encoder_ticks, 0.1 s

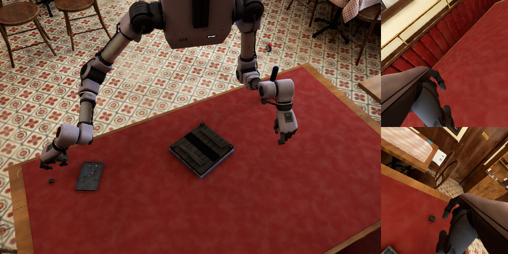R joints -5 46 82 10 -81 95, 354 -679 94, 0 1 -100, -7 -100 -1, 14, tips 15 26 108, 23 67 110, 5 44 74, -11 40 66, -27 37 60. L joints -2 6 125 5 -86 3, 440 289 173, -1 0 -100, -100 1 1, 20, tips 15 -22 109, 23 -70 109, 5 -43 74, -11 -40 66, -27 -37 59. Torso joints 506. Base. Camera 1145 -240 1205, -63 12 -77, 19 98 0
1995,2575,2977,2165,1128,3124,14,15,26,108,23,67,110,5,44,74,-11,40,66,-27,37,60,2025,2115,3469,2100,1066,2080,20,15,-22,109,23,-70,109,5,-43,74,-11,-40,66,-27,-37,59,506,0,0,2048

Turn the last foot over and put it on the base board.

1984,2601,3010,2189,1101,3133,14,15,26,108,22,67,110,5,44,74,-11,40,66,-27,37,60,2039,2119,3494,2104,1033,2085,20,15,-22,109,23,-70,109,5,-43,74,-11,-40,66,-27,-37,59,478,0,0,2048
